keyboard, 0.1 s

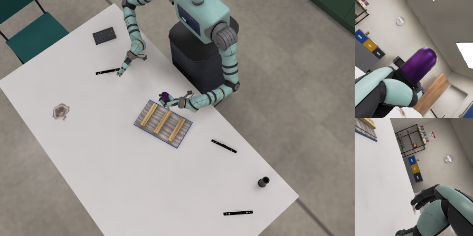R -432 1815 983, -51 85 -14, -39 -38 -84, 52, tips 13 7 104, 18 71 105, 3 72 105. L -171 1607 730, -74 -16 65, 63 15 76, 0, tips 30 -50 88, 16 -30 67, 4 -28 64. Base. Camera 1909, -4 94 34, 100 5 0

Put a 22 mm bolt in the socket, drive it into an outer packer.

R> f10 L> f10 w1
